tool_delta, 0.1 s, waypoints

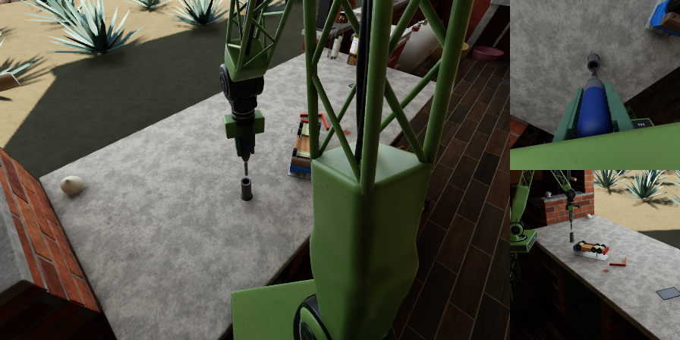R -30 506 527, 1 100 -3, 96 0 27, 32. Base. Head -8 48. Camera 739, 0 74 67, 100 0 0

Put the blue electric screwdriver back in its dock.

R499499512501499500468 B500500500 E505500
